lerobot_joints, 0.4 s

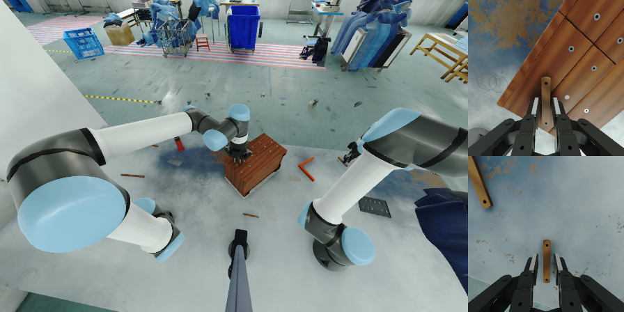R joints -35 24 109 134 90 -64, 597 -629 39, 0 1 -100, -49 87 1, 24. L joints 33 -1 110 109 90 27, 375 59 221, -1 0 -100, -9 -100 0, 19. Camera -87 11 856, 60 9 -80, 15 -99 0
{"right_j1.pos": -34.8, "right_j2.pos": 24.4, "right_j3.pos": 109.2, "right_j4.pos": 133.6, "right_j5.pos": 90.1, "right_j6.pos": -64.2, "right_grip.pos": 28, "left_j1.pos": 32.6, "left_j2.pos": -1.5, "left_j3.pos": 110.3, "left_j4.pos": 108.7, "left_j5.pos": 89.8, "left_j6.pos": 27.4, "left_grip.pos": 22}

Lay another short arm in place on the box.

{"right_j1.pos": -34.9, "right_j2.pos": 25.5, "right_j3.pos": 109.8, "right_j4.pos": 135.2, "right_j5.pos": 90.0, "right_j6.pos": -64.0, "right_grip.pos": 0, "left_j1.pos": 31.7, "left_j2.pos": -3.3, "left_j3.pos": 108.8, "left_j4.pos": 106.5, "left_j5.pos": 88.7, "left_j6.pos": 27.8, "left_grip.pos": 40}
